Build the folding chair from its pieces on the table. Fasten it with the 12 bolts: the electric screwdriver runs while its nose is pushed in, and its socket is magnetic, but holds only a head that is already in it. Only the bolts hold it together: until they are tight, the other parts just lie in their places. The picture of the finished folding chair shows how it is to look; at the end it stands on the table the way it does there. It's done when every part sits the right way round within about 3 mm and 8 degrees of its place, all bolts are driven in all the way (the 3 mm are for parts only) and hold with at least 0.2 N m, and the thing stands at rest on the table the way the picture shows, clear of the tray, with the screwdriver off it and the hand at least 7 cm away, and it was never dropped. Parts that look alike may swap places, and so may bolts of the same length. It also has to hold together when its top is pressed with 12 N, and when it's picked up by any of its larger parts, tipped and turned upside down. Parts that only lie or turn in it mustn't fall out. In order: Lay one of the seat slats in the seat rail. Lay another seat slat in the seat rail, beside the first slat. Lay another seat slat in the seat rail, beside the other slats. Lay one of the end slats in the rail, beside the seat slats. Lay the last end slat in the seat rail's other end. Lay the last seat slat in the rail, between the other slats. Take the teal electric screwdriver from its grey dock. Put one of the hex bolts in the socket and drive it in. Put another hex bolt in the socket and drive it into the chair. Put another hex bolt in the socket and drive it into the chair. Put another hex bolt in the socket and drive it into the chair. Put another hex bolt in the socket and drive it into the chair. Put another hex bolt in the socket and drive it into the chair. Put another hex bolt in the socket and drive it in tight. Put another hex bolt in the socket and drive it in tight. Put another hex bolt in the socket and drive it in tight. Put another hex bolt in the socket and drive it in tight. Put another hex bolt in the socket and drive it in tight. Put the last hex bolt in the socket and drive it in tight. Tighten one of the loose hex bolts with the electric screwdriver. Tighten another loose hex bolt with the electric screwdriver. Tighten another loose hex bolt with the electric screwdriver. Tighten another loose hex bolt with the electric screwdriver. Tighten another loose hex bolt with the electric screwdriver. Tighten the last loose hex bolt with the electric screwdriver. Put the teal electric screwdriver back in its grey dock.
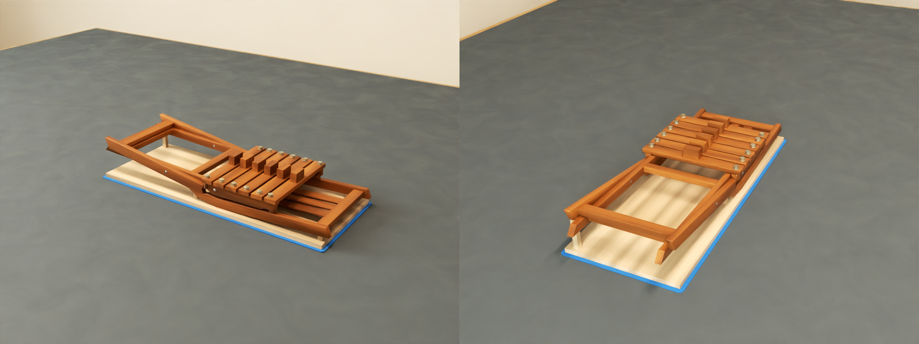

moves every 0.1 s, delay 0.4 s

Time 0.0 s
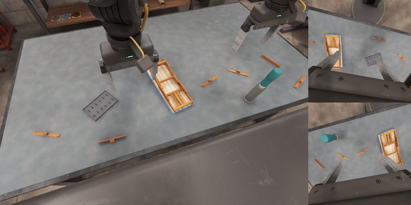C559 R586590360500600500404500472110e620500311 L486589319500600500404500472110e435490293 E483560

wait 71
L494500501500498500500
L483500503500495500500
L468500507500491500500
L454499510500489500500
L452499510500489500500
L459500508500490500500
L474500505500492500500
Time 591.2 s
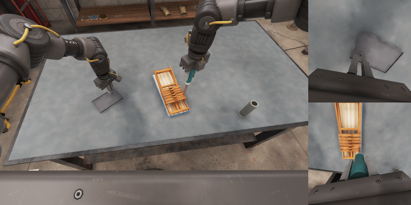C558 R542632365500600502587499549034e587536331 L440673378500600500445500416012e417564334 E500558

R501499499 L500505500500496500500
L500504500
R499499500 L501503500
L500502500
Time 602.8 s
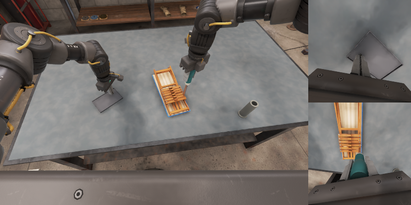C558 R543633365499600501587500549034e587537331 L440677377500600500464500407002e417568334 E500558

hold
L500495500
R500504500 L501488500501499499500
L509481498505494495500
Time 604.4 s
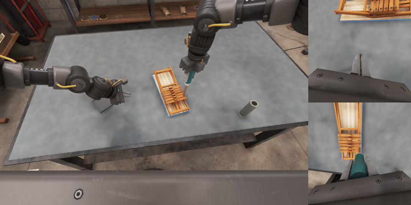C558 R543634365499600501587500549034e587538331 L473664363548575546531534411002e385580319 E500558

L544496486506490466500e530561470
L535493490505492469500
R500504500 L525492492505494474500
L515493495503497483500
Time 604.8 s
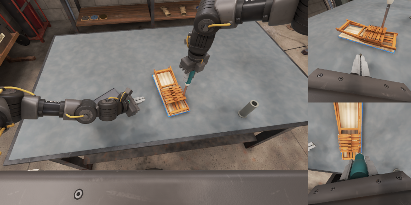C558 R543634365500600501587500549034e587538331 L493662355564546561560520422002e389605308 E500558

R500504500 L507493498
R500504500 L502494501
R500505500 L500497501
L500499500
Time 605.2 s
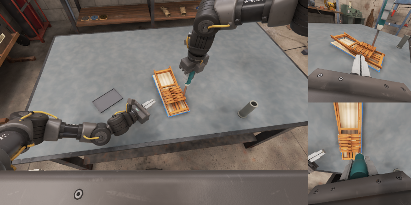C558 R543635365499600501587500549034e587539331 L503660351570519569570501428002e397620299 E500558

R500504499
hold
R499504500
hold
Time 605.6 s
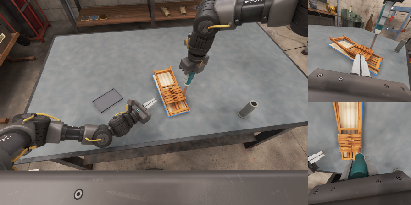C558 R543635365500600501587500549034e587539331 L503658352571518569570500428002e397620299 E500558

hold
hold
hold
hold
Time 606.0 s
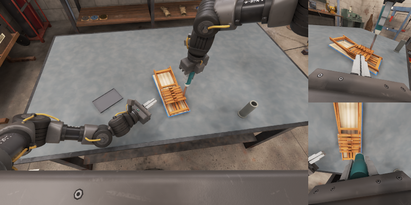C558 R543635365500600502587499549034e587539331 L503658352571518569570500428002e397620299 E500558

hold
hold
hold
hold
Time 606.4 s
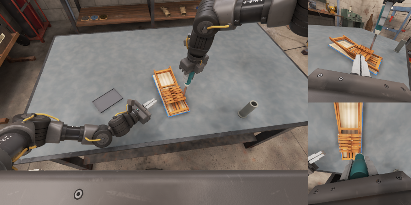C558 R543635365500600502587500550034e587539331 L503658351571518569570500428002e397620299 E500558

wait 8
R500500499
R500497499
R500499500
R499503500
R499505500
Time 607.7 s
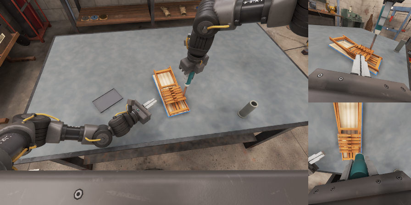C558 R543635365500600502587499549034e587539331 L503658352571518569570500428002e397620299 E500558

R499505500
hold
hold
R500500501500499500500
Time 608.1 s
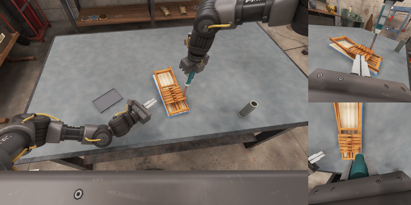C558 R543635365500600502587500549034e587539331 L503658351571518569570500428002e397620299 E500558

R500497501500496500500
R500496500500496500500
R500495500
R500493500
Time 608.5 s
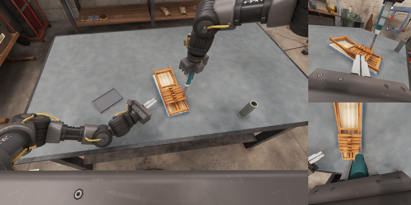C558 R543635365500600501587500549034e587539331 L503658352571518569570500428002e397620299 E500558

R500493500
R500496499
hold
hold
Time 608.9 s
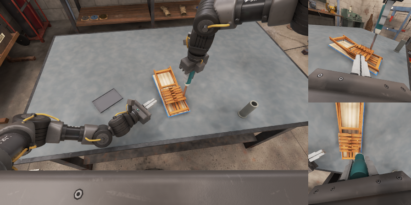C558 R543634365500600501585500553034e587538331 L503658351571518569570500428002e397620299 E500558

hold
hold
hold
hold
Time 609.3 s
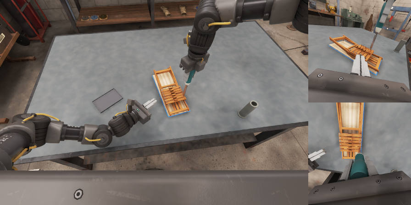C558 R543633365500600501585499553034e587537331 L503658351571518569570500428002e397620299 E500558

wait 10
R500498499
R499490499
R497479498
R487467493
R475462487500501500500e487474496
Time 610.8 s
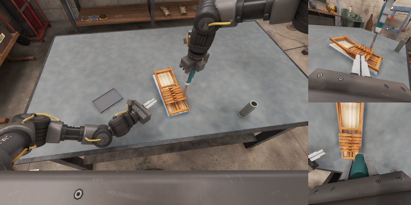C558 R543633365500600501585500553034e587537331 L503658351571518569570500428002e397620299 E500558

R462465483
R454473481500502500500
R449482481
R447488481
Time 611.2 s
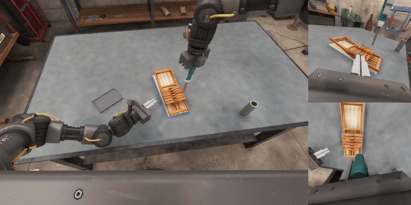C558 R538622363499600501585500552034e585530329 L503658351571518569570500428002e397620299 E500558

R450493484499501500500
R455495487
R465499490500502500500
R475503492
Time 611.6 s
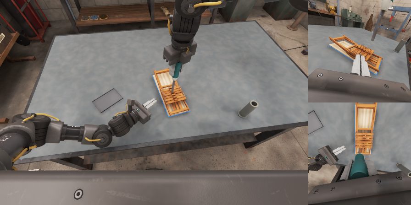C558 R519614356500600502586500551034e572525330 L503658351571518569570500428002e397620299 E500558

R486506495
R495507498e495502500
R500505499
R501503499
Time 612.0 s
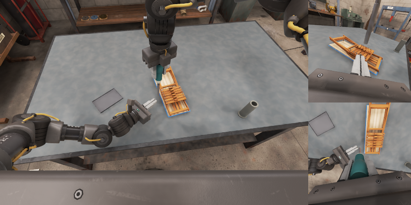C558 R505614352500600501587500549034e559526330 L504658351571518569570500428002e398620299 E500558

R500500499
hold
hold
hold
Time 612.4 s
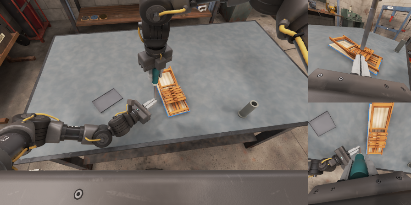C558 R503616351500600501587500549034e558527330 L503658351571518569570500428002e397620299 E500558

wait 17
L500498500
L499495499
L499493499
L499493499
L500493500
L500494501
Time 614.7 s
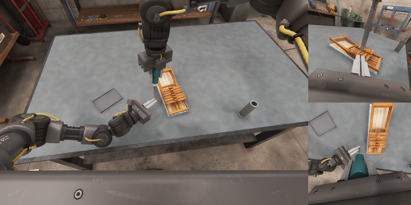C558 R503616351500600501587500549034e558527330 L503657351571518569570500428002e397620299 E500558

L500496501
L500498499
hold
L500500500
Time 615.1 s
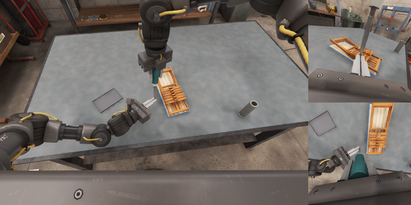C558 R503616351500600501587500549034e558527330 L503655351571518569570500428002e396619299 E500558

hold
L499499499
hold
L500499499
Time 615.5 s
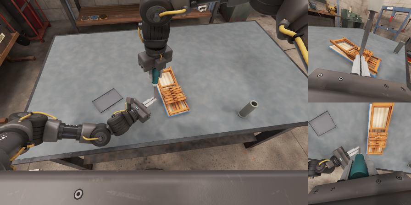C558 R503616351500600501587500549034e558527330 L503654351571518569570500428002e396619299 E500558

L501499501
L499499501
L498499500
L500498500
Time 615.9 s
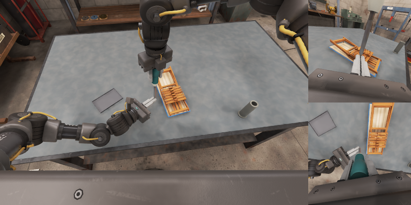C558 R503616351500600501587500549034e558527330 L503654351571518569570500428002e396618299 E500558

L502498500
hold
hold
hold
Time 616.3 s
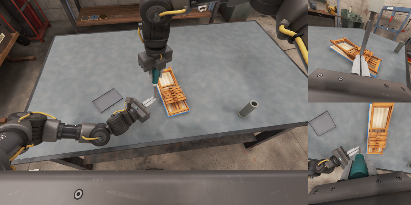C558 R503616351500600501587500549034e558527330 L502654351571518569570500428002e395618299 E500558

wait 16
L500497500502500498500
L500495500505500495500
R500501499 L500493501507500492500
L501493501508500491500
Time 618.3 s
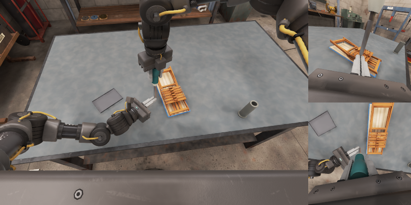C558 R503616351500600501587500549034e558526330 L503654351571518569570500428002e396618300 E500558

L501494501507500493500
hold
L500498500502499498500
R501502499 L500500500
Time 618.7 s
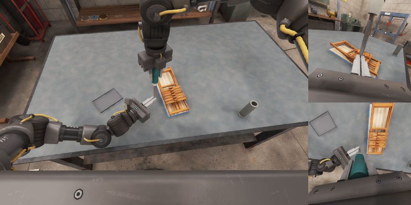C558 R503616351499600501587500549034e558526330 L503652352572508569569499428001e397621297 E500558

R501502499500499500500 L500501499
R501501499500497500500 L500500500
R501501499500495500500
R501501500500494499500
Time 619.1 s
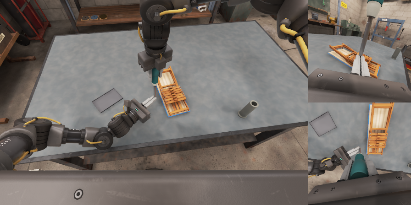C558 R503616351499600501587500549034e558526330 L503652352572503570570499428002e398623296 E500558

hold
L500500499
R501501499500499500500
hold
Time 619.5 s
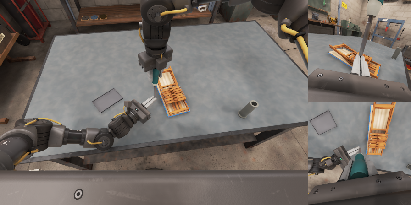C558 R503616351499600502584500554034e558526330 L503652352571503570570499429002e398623296 E500558

R501500500
hold
hold
hold
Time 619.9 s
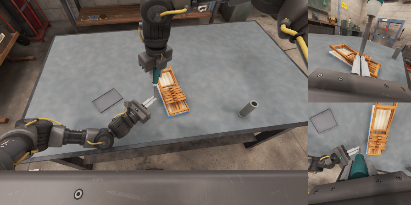C558 R503616351499600501583500555034e558526330 L503653352571503570570499429002e399623296 E500558

hold
hold
hold
hold
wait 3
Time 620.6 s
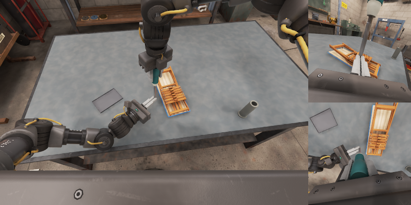C558 R503616351499600501583500556034e558526330 L503653352571503570570499429002e399623296 E500558

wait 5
L500500500500500500514
L500500500500500500508
hold
hold
hold
hold
L499500499
L496500496e497497501
L492499492
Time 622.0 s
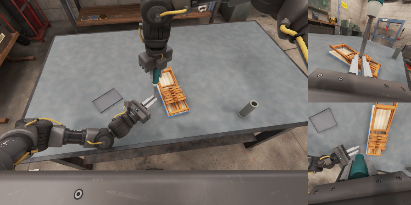C558 R503616351499600501583500556034e558526330 L503653352571503570570499429010e399623296 E500558

L483499486498500502500
L474498481495500504500
L464497482489500511500
L459495486482501517500
R504498501500501500500 L457493491478501522500
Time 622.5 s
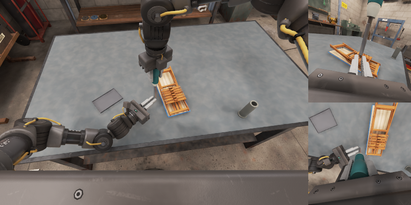C558 R503616351499600501583500556034e558526330 L501652350571503570570499429010e395622295 E500558

R511498502 L457493493476501523500e460429522
R523499504500502500500 L459493494477501524500
R533502506 L459493495477500524500
R544504508500502500500 L458494495477500524500
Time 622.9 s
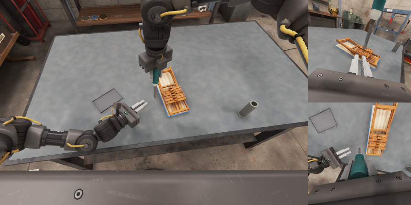C558 R503616351499600501583500556034e559526331 L487651344569527567570499429010e378607296 E500558

R551506509500502500500 L456495496476500524500e512415539
R555508510500502500500 L454494497476500525500
R554510511500502500500 L453493499475499526500
R549512511500502500500e536505496 L452491499475499526500
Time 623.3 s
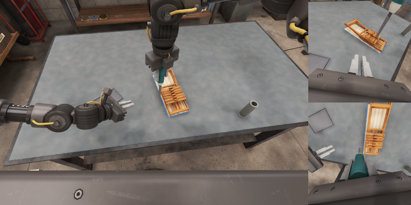C558 R513617353499600501584500554034e569527331 L472649341556564553570499428010e371578307 E500558

R542514511500502500500 L451491499475499526500
R530515508500502500500 L454491498478499524500
R519515505500502499500 L459492497481499520500
R508512503 L472493497487500513500
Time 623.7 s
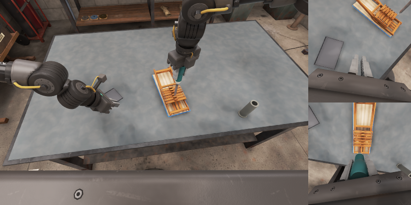C558 R533620357499600501586500551034e586528329 L454646340531591529570499428010e378551318 E500558

R503509501 L485496498
R500505499
R499502498
hold
